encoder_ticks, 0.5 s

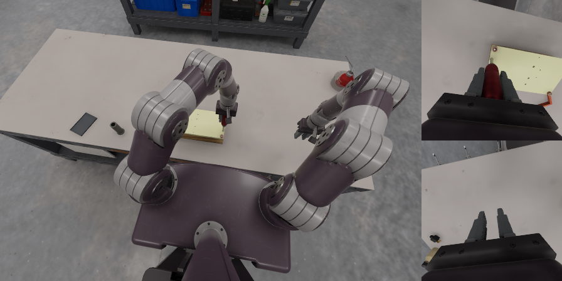R joints 27 43 35 79 0 23 -27, 426 -370 214, -1 1 -100, 0 100 1, 27. L joints -24 46 34 72 1 29 24, 455 9 220, -2 0 -100, 0 100 0, 34. Torso joints 897. Base. Camera 0 7 988, 39 6 -92, 16 -99 0
2352,2535,2452,2944,2053,2308,1739,27,1771,2569,2431,2867,2055,2381,2316,34,897,0,0,2048

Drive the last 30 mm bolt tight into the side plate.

2351,2535,2451,2944,2052,2309,1739,27,1772,2575,2431,2864,2057,2378,2314,24,896,0,0,2048
